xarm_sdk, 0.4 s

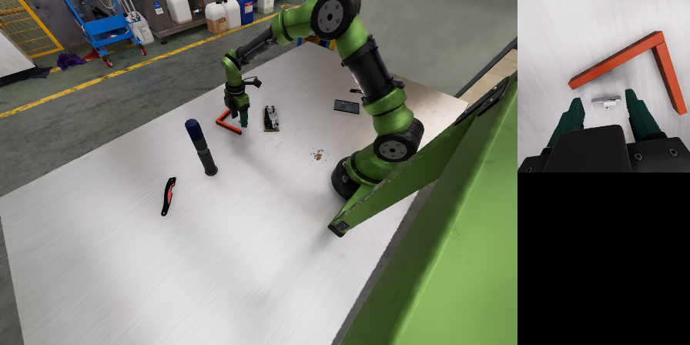R 498 103 41, 0 0 -100, 100 -9 0, 58. Camera 29 451 532, 38 -38 -84, -70 -71 0
arm.set_servo_cartesian([497.8, 103.1, 41.5, -179.8, 0.1, 84.6])
arm.set_gripper_position(528)

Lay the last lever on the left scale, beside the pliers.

arm.set_servo_cartesian([499.3, 102.5, 28.8, -180.1, -0.3, 84.6])
